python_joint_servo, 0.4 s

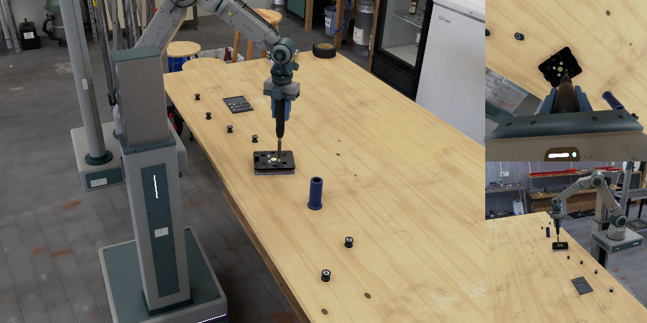R joints 99 28 -25 99 14 56 -82, -179 -448 213, 0 1 -100, -74 -68 0, 34. Torso joints 496. Base. Camera -1564 210 1006, 79 -30 -54, -36 -93 -1
arm.servo_j([1.734, 0.492, -0.428, 1.734, 0.237, 0.976, -1.423])
arm.gripper.move(0.034)
torso.move(0.496)
base.move(0.000, 0.000, 0.000)

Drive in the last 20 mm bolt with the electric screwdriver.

arm.servo_j([1.740, 0.508, -0.422, 1.744, 0.246, 0.951, -1.430])
arm.gripper.move(0.025)
